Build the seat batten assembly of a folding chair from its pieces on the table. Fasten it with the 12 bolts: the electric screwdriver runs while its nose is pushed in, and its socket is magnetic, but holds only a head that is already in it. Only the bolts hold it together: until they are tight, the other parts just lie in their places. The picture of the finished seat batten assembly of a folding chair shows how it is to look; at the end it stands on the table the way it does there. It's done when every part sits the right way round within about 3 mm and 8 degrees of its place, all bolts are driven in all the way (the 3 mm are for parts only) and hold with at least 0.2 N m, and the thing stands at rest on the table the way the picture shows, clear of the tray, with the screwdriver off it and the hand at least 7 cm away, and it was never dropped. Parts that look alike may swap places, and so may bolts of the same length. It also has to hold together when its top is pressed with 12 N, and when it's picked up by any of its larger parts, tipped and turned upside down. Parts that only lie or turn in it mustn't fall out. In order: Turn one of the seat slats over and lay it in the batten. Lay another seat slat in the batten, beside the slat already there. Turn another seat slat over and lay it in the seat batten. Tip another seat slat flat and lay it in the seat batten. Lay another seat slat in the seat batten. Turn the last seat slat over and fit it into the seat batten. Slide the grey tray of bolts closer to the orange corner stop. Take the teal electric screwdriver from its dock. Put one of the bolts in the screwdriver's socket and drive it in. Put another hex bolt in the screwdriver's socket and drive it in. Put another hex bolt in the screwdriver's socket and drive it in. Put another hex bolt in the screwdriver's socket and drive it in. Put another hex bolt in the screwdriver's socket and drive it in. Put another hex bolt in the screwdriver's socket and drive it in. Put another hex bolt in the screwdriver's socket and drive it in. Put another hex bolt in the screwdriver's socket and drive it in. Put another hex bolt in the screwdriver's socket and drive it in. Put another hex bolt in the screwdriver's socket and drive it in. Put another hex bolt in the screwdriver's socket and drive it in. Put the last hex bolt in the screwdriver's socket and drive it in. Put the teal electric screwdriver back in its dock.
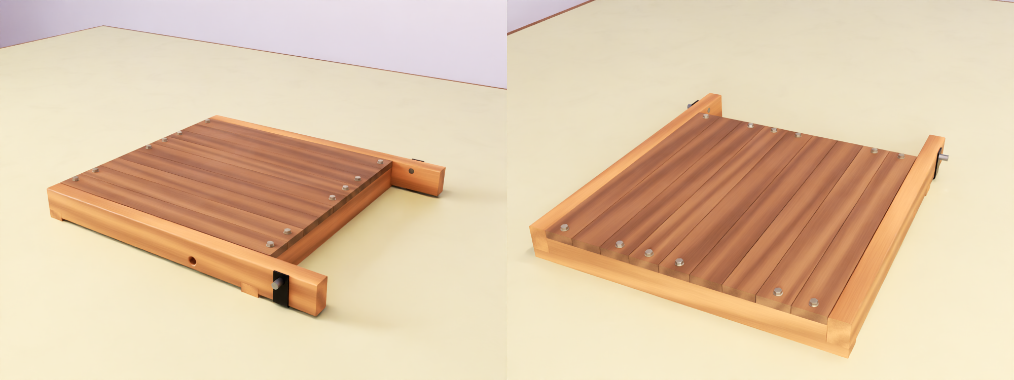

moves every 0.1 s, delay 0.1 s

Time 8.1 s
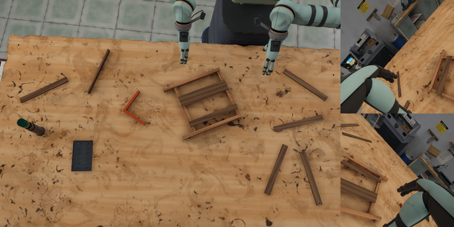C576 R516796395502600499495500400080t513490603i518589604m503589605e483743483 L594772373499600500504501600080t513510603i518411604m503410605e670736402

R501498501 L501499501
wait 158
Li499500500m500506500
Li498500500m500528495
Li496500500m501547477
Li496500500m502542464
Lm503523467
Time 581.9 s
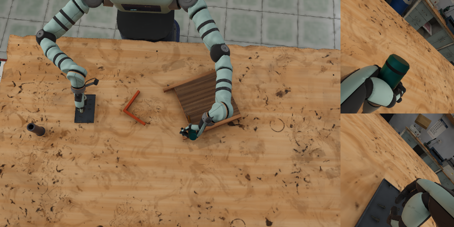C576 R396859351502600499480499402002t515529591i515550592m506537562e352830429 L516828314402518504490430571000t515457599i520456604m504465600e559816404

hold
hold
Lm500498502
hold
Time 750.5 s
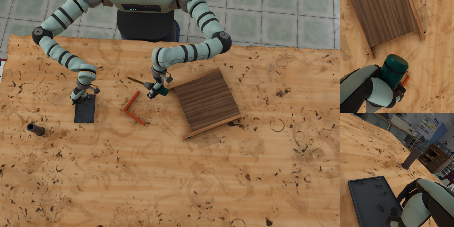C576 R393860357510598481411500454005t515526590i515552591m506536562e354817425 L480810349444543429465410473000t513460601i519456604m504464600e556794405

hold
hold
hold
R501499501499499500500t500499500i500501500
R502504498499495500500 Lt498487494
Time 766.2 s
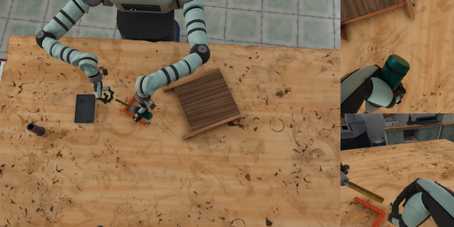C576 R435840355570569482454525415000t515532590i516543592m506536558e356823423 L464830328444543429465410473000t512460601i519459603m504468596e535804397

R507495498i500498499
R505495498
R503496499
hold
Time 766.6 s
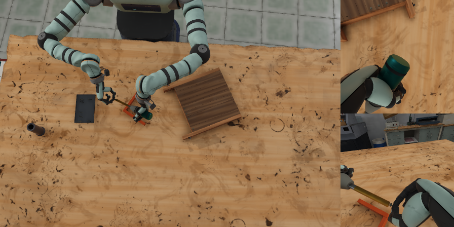C576 R437839354571568482454525415000t515532590i516543592m506536558e358823421 L464830328444543429465410473000t512460601i519459603m504468596e535804397

R502498501
R502499501
R502500501
hold
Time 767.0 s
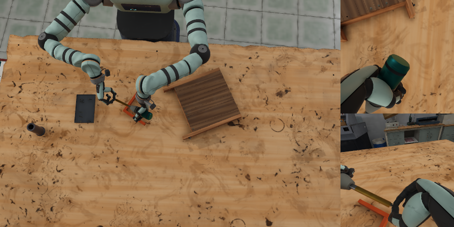C576 R437839353571568482454525415000t514532590i516543592m506536558e358824421 L464830328444543429465410473000t512460601i519459603m504468596e535804397

R501500502
R502500502
hold
R501499501
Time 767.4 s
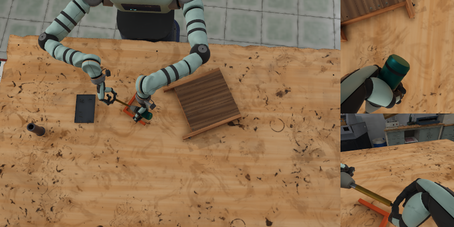C576 R438840354571568482454525415000t514532590i516543592m506536558e358824421 L464830328444543429465410473000t512460601i519459603m504468596e535804397

hold
R501498501501500501500
R501496501502499504500
R501496501503498506500
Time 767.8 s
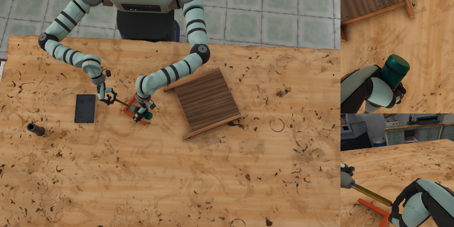C576 R438840354568571484454525415000t514532590i516543592m506536558e359823420 L464830328444543429465410473000t512460601i519459603m504468596e535804397

R501496501503498508500
R500496501504498508500
R500496501504498508500
R501496500504498508500
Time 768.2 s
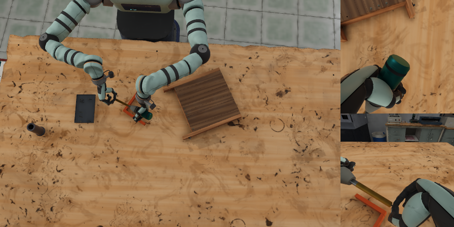C576 R437839354561579490454525415000t515532590i516543592m506536558e362818417 L464830328444543429465410473000t512460601i519459603m504468596e535804397

R501496500504498508500
R501496501503498507500
R501496501503498507500
R502496501503498507500
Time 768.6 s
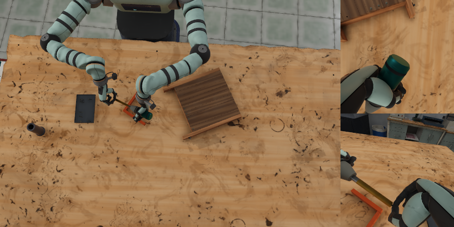C576 R437839354552585496454525415000t514532590i516543592m506536558e365814414 L464830328444543429465410473000t512460601i519459603m504469596e535804397

R502497501502498506500
R501496501501499504500
R500497501
R500498501
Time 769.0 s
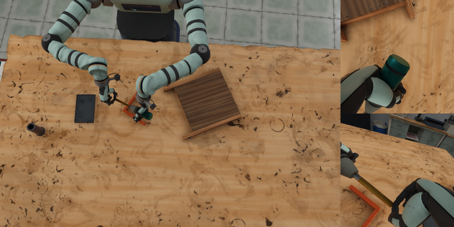C576 R437838354547589499454524415000t514532591i516543592m506536558e368812413 L464830328444543429466410473000t512460601i519459603m504469596e535804397

Lm500504497
R499499502499501496500
R498500503496502492500
R495501505494503490500
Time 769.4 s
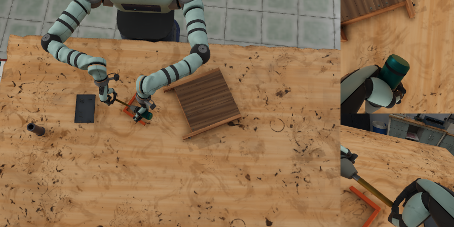C576 R437839354553584495454524415000t515532591i516543592m506536558e365814415 L464830328444543429466410473000t512460601i519459603m504469596e535804397

R493503506495503489500 Lm499503497
R492503507496502490500
R492502506496502493500t501503499
R495502504498501496500t500502499 L501497502500500500500m500504497
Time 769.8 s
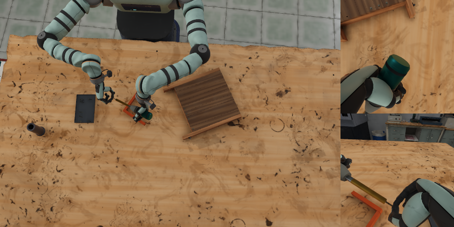C576 R434840356563577488454525415000t515533590i516542592m506536558e358819421 L464830328444543429465410473000t512460601i519459603m504468596e535804397

Ri500498499
L501498501
Lm500503498
hold
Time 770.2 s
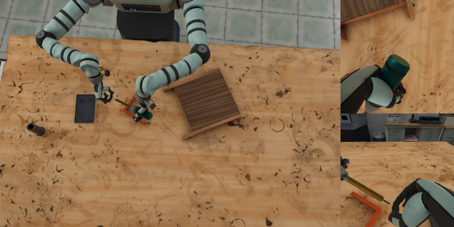C576 R433841356564576488454525415000t515533590i516542592m506536558e357820421 L464830327444543429465410473000t512459601i519459603m504468596e535804397

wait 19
Lm500503498
hold
hold
hold
hold
hold
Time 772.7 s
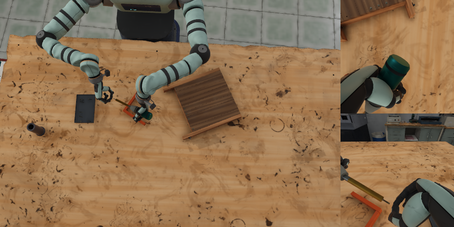C576 R433841356564576488454525415000t515533590i516542592m506536558e357820421 L464830328444543429465410473000t512459601i519459603m504468596e535804397

hold
hold
hold
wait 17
Lm500502499
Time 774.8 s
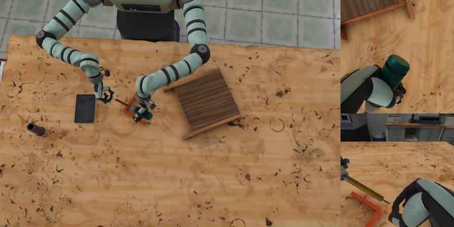C576 R433841356564576488454525415000t515533590i516542592m506536558e357820421 L464830328444543429465410473000t512459601i519459603m504468597e535804397

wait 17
Lt505488495
hold
hold
hold
hold
Le495512499
